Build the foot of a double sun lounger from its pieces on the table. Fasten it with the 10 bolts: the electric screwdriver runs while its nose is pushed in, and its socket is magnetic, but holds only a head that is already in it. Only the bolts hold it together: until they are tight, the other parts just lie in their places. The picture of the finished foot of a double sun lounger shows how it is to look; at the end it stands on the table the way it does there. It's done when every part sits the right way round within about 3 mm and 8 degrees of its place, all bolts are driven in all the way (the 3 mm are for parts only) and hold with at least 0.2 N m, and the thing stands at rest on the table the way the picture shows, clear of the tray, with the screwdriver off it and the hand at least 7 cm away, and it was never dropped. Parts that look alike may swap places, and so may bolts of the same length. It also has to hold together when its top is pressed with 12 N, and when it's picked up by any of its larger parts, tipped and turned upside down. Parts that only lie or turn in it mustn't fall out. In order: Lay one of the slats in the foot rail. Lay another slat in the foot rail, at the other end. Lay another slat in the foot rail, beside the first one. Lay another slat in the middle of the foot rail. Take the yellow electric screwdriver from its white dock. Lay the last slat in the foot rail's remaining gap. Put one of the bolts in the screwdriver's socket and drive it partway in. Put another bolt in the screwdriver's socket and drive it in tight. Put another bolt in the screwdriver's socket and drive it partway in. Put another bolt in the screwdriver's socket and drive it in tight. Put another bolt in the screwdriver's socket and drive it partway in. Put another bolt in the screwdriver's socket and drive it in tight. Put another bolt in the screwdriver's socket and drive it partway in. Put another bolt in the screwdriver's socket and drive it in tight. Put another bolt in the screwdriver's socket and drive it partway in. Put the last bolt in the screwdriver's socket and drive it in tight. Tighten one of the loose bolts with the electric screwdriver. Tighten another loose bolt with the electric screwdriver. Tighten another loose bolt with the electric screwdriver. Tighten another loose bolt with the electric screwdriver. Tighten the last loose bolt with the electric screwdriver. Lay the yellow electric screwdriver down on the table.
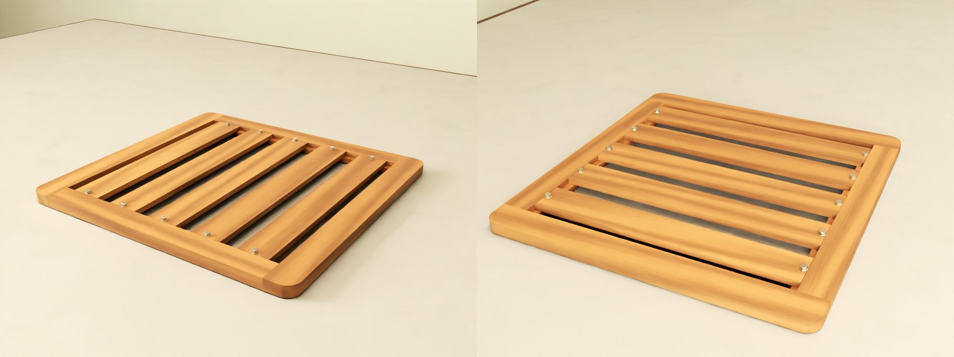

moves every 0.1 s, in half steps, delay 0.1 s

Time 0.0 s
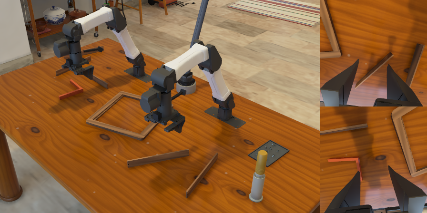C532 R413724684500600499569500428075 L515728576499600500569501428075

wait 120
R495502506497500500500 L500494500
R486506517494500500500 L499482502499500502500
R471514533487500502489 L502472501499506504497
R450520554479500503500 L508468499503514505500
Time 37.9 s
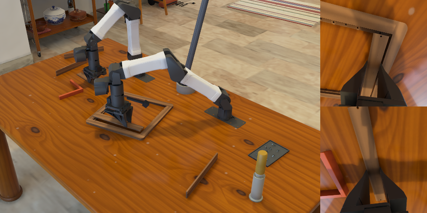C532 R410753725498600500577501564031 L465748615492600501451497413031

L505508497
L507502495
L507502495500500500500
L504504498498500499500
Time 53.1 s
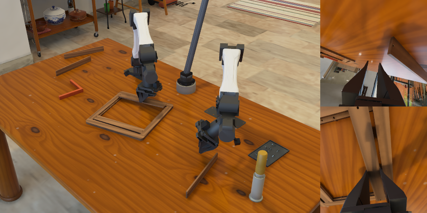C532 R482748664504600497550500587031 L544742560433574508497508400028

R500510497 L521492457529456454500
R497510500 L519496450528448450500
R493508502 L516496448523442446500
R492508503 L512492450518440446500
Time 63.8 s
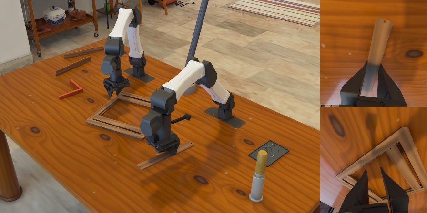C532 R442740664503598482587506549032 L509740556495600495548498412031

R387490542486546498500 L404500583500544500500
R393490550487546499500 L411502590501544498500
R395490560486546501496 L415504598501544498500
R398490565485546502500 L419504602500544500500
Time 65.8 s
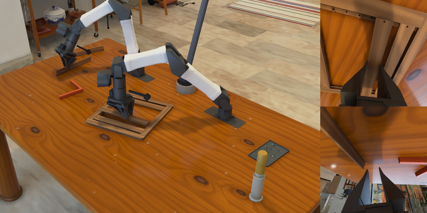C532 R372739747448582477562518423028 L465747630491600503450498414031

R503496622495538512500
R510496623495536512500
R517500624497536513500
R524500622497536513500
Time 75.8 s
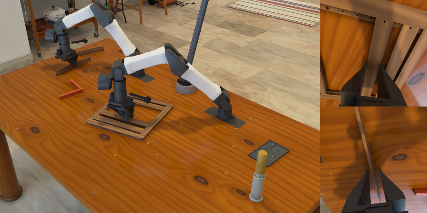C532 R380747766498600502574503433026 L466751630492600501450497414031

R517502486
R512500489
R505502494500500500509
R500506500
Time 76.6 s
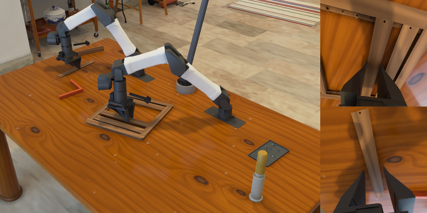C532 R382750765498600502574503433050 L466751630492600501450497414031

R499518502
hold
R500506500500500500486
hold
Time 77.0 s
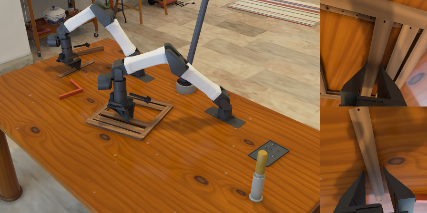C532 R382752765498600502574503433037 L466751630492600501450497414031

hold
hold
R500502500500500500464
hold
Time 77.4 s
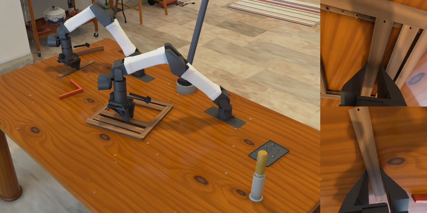C532 R382752765498600502574503433031 L466751630492600501450497414031

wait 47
R498504499
L504504498498500496514
R498504499499500502500 L504506498498500496512
hold
L504504498498498499500
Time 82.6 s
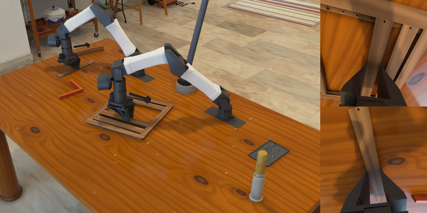C532 R382752765498600502574503433031 L466751630493600501450498414031

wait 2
L501502498498500499500
hold
R498500499 L500500497
R498492499 L500494497
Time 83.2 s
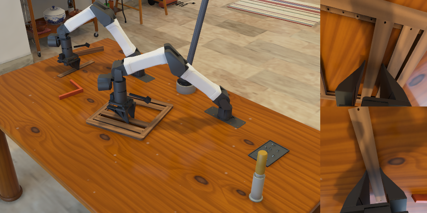C532 R382752765498600502574503433031 L466751630493600501450498413043

R500476497 L500482497
R501456496 L502464494498498499500
R501446487499496502500 L499452486499496502500
R496448468498490499500 L491452465499488507500
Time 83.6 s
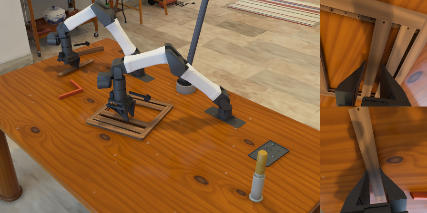C532 R382747764498600502574503433031 L466746629493600501450498413043

R492460442498482499500 L484462439500480516500
R484474412498472499500 L487480412500470521500
R483486389497464500500 L490492393500466524507
R489494382497462500500 L493498383499462526500
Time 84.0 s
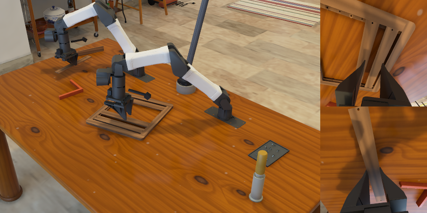C532 R380741752498600501582502443031 L464741617483599499463493407043

R497498378498460499500 L497498375498462527500
R503498375500460497500 L506500375496462529500
R510500373498460499500 L513500376495462527500
R520504374498462499500 L519496378495462527500
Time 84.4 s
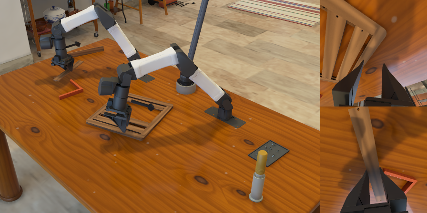C532 R379740732498600500593502463031 L463741596469595492485487402050

R530504372498460499500 L521490378495462527500
R534500379501462498500 L526486385493464526500
R540498384501462498500 L531486389492464525504
R550498387500462497500 L545484388492464525500
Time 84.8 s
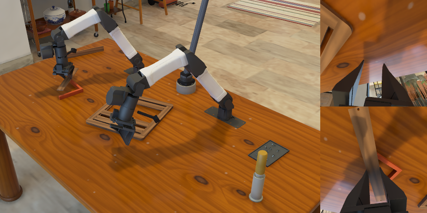C532 R383741709498600498599501487031 L467740573458588479511483402050

R558500391498462499500 L555484389490464526500
R567500396498462499500 L562486395489466525500
R574498397501462498500 L567486399487466524500
R580496400501462498500 L574486403487466524500
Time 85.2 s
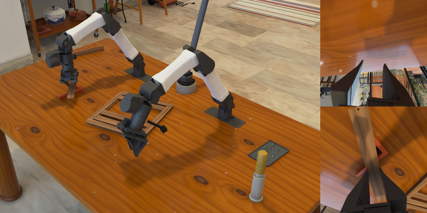C532 R393740688499600497599501511031 L477738552451579463536480409054

R584496404500462497500 L580484405486466525500
R586498410500462497500 L589482410485466524500
R591498417501462498500 L595480416484466521504
R597498423500462500500 L598480424484466521500
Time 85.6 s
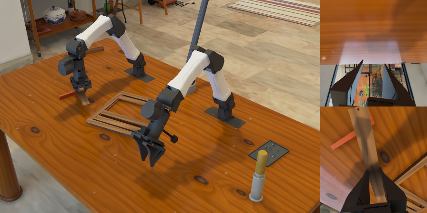C532 R410740667501600497593500537031 L495735533451567444560479423054

R600498431500462500500 L600480428482466521500
R602502435501462498500 L606474436482468521500
R606502439501462498500 L611466443480468520500
R611502446501462498500 L613466453480468520500
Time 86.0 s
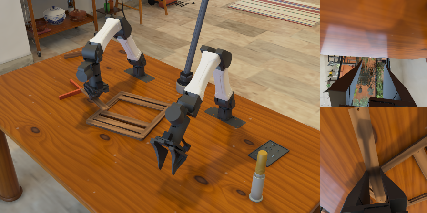C532 R429740654502600497581500559031 L514731519457554428577481440058

R617500454501462498500 L615470457479468518500
R621500459501462498500 L621474462480468517500
R620502466501464498500 L622472466478468516504
R619508473501466498500 L626470477477468514500
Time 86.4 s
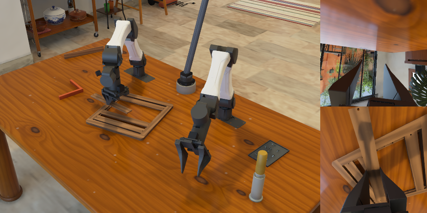C532 R451740645503600498565499576031 L536726512468540414590483459058

R605516483501470498500 L627468489477468514500
R576528492500478500500 L625464497475468513500
R547536498500486500500 L624464504474468512500
R521536503 L621466513474470512500
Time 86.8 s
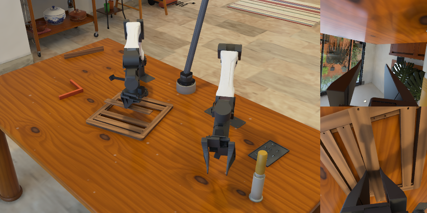C532 R468743642504600499551499586031 L559721509484524404597487480062

R507528501 L621468523474470512500
R503518500 L614466533474470509500
R501508498 L602466538475474507500
L577474533480480504500
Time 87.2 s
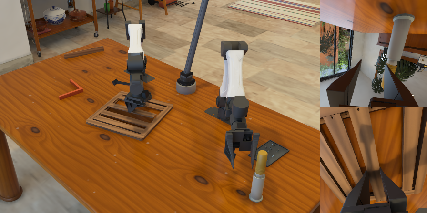C532 R470747642504600499549499587031 L581715514501508400600491500062

L551484523486486504500
L526490512
hold
L503494503497498500500
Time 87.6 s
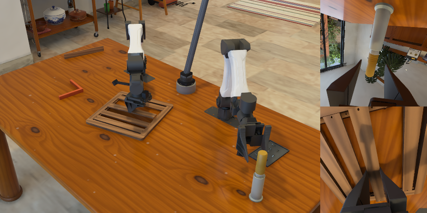C532 R470747642504600499549499587031 L589713518508502400599494508062

L502496501
hold
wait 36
R498502499 L501498493
R497502497 L500502482497500500491
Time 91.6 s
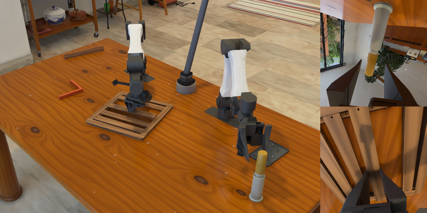C532 R470747642504600499549499587031 L590713518509501400599494509062

R498502496 L501504466
R500502494 L501506456497500500490
R500506497 L501506456499500502500
R498510499 L502506462502500501500
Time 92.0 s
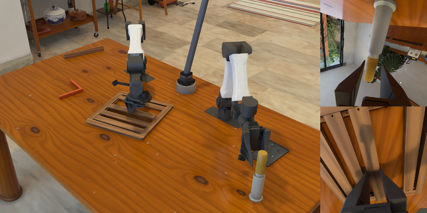C532 R470748641504600499549499587031 L590715511508501400599494508044

R497512500500498497500 L504504469
R496510502 L504506474503500500460
R492506503500500500500 L500508484502500501460
R492502503 L501506493502498501490
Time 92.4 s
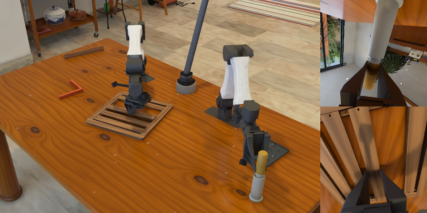C532 R469750642505600499549498587031 L590715506508501400600494508031

R493502502500500503500 L503508497503498500490
R497506500 L503508497503498500490
R497508500500500506500
R494508500 L503508500
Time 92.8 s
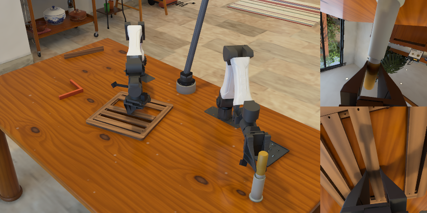C532 R469750642504600499549499587031 L590715506508500400599494508031

R494508500502500504500
R497508500502500504500
hold
hold
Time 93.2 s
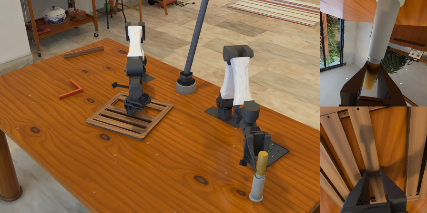C532 R469751642503600499549499587031 L590715506508500400599494508031

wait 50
R497504500502500504514
R497504500502500504512
hold
hold
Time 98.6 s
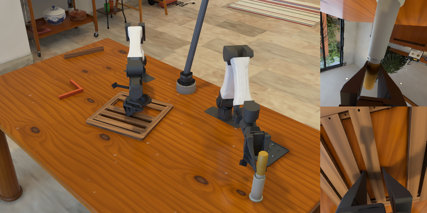C532 R469752642502600500549499587043 L590714506508500400599494508031

R497498500
R497488500
R496476502500502500500
R492456501500504500500
R482446500499510502500
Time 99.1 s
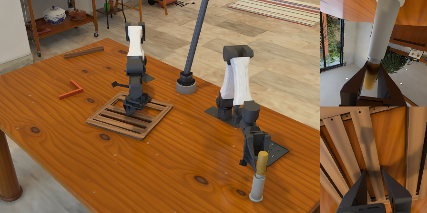C532 R468749642502600500550499587043 L590714506508500400599494508031

R455450500496522505500
R426464502496538507500
R401482504494554510500
R387494511492562512500
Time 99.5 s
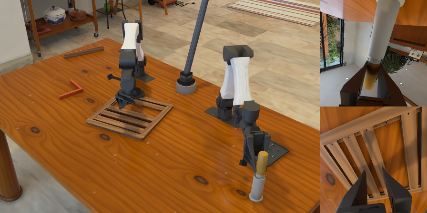C532 R456741642498600497567504574043 L590714506508500400599494508031

R378500521492568512500
R376500527492568512495
R377500531492568512500
R379500538492568512500
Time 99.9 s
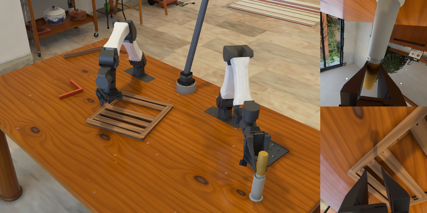C532 R436741646490599495589511544038 L590714506508500400599494508031

R381504548491570511500
R385504556491570513500
R389504560491568513500
R389500563491568513500
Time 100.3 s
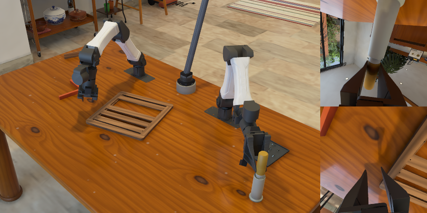C532 R412741656479598497598521495038 L590714506508500400599494508031

R391498564491568513500
R394498570490568515497
R396500577490568515507
R398500584491568516500
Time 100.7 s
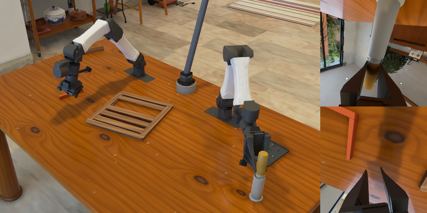C532 R392741669470595502584527453035 L590714506508500400599494508031

R402502587492566515500
R406502590492566515500
R411504593491564516500
R417504595493564518500
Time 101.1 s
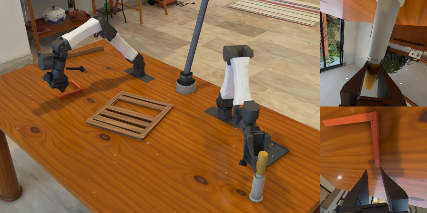C532 R377741684464593510558531425035 L590714506508500400599494508031

R423504600493564518500
R428502607493564518496
R435500611493562518500
R441498613494562519500
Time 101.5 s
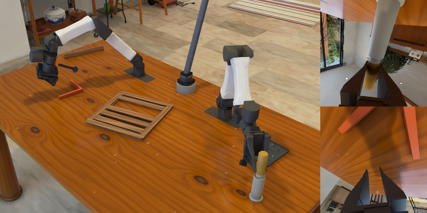C532 R361741705460589522515530406031 L590714506508500400599494508031

R447494616494560519500
R451494617494560522500
R453496621494560522500
R456500623496558520500
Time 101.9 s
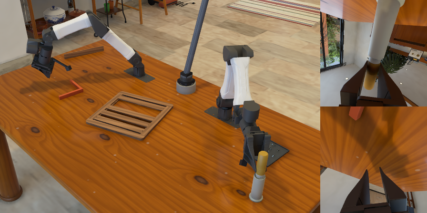C532 R352740727460585535474526407031 L590714506508500400599494508031

R460500625497556521500
R467500626497556521500
R476498628497556521500
R485496630500556521497
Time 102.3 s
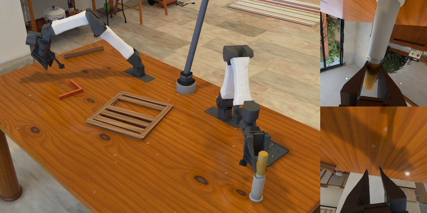C532 R346740751464581547440518422031 L590714506508500400599494508031

R493492627500554521507
R497490625502554523500
R503492622502554523500
R508490624502554523500
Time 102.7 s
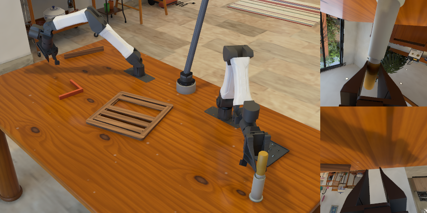C532 R346738774472576558415509448028 L590714506508500400599494508031

R516492625502552523500
R521492628503550524500
R528494626506550524500
R535494621506548521500
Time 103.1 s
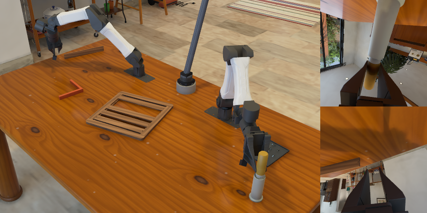C532 R350737797482572567403496478028 L590714506508500400599494508031

R538500615506546521500
R534510601507540519500
R524524576505530515500
R515532550503518508500
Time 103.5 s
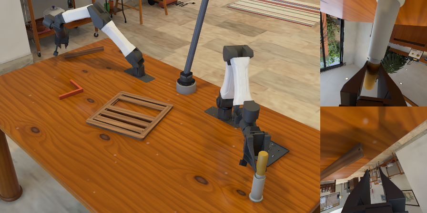C532 R356738814491568572401486501028 L590714506508500400599494508031

R507536525502510504500
R504530511
hold
hold
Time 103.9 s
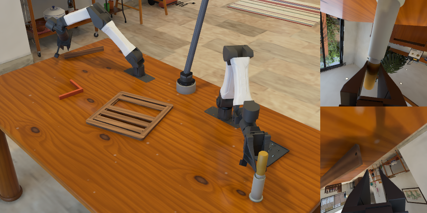C532 R357744818493568573402483506028 L590714506508500400599494508031

hold
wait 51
R499500502
R498492499500500500500
R500482497496502502500
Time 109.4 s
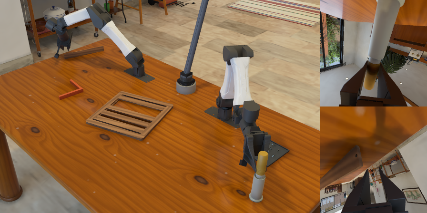C532 R357744818493568573402483506028 L590714506508500400599494508031

R508470499489508506500
R520464499480514511500
R540464500467526516500
R555470500458538521500
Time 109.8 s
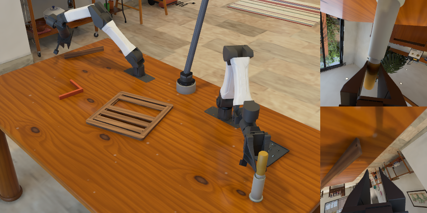C532 R359739818494573568403480514028 L590714506508500400599494508031

R565476496453546523500
R567480490452550522500
R566488488453554520500
R563498486453556517500
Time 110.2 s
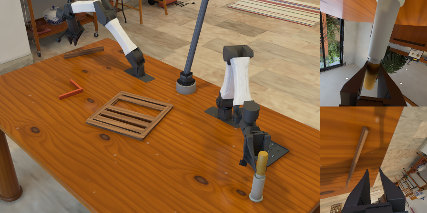C532 R371735817500590544415476548028 L590714506508500400599494508031

R560506483453558517500
R557508483457556516500
R550510485461552514500
R539514489468544509500
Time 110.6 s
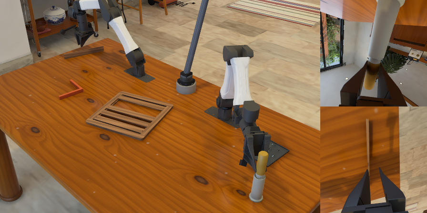C532 R382736815500599516441487580028 L590714506509500400599494508031

R524516494479530506500
R513518498489516504500
R504520501
R499524502
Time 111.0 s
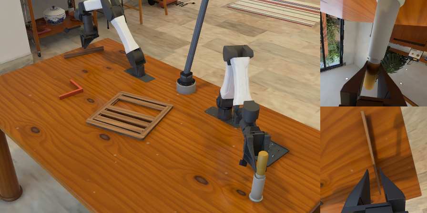C532 R387740814499600504456496590028 L590714506509500400599494508031

R497530500
R500532497
R502526491
R503514484499502502489
